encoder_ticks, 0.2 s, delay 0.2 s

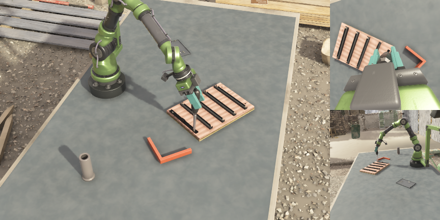R joints 11 21 -20 101 21 44 -60, 470 -190 174, 48 -1 -88, -3 -100 -1, 34. Camera 716 -1380 1203, -23 71 -66, 96 29 -2
2170,2282,1818,3194,2289,2551,1364,34

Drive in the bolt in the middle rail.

2107,2302,1804,3129,2235,2579,1464,0
